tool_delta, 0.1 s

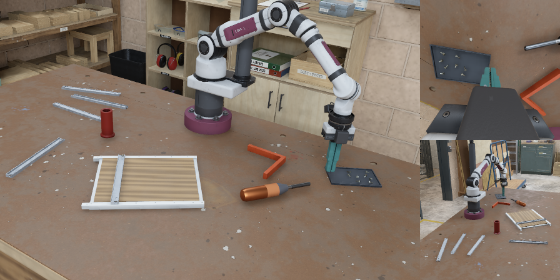R 394 649 1126, 0 100 0, -100 0 -6, 2. Camera 690, 3 46 89, 100 -6 0

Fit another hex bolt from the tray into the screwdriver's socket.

R506506498500500471498
